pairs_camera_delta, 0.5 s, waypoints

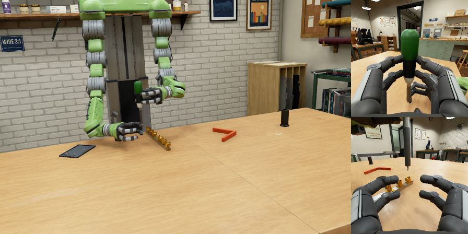R -161 67 1397, 94 4 -33, -32 25 -91, 40, tips 18 -28 131, 18 28 131, -18 28 131, -18 -28 131. L -159 -85 1362, -67 20 -72, -75 -12 66, 22, tips 18 18 145, 18 -19 145, -18 -19 145, -18 18 145. Base. Camera 1242, -5 -97 -25

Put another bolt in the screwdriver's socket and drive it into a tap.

R: position x=-28 y=+1 z=+6 rotation rx=-5.2 ry=-2.3 rz=+4.1 grip=-4 thumb thumb_x=+0 thumb_y=+3 thumb_z=+0 index index_x=+0 index_y=-4 index_z=+0 middle middle_x=+0 middle_y=-3 middle_z=+0 ring ring_x=+0 ring_y=+3 ring_z=+0 | L: position x=+16 y=-6 z=+70 rotation rx=-2.0 ry=+11.0 rz=+0.9 grip=-15 thumb thumb_x=+0 thumb_y=-31 thumb_z=-17 index index_x=-2 index_y=+43 index_z=-27 middle middle_x=-2 middle_y=+44 middle_z=-28 ring ring_x=-2 ring_y=-44 ring_z=-29 | base forward=+0 left=+0 turn_left=+0.0
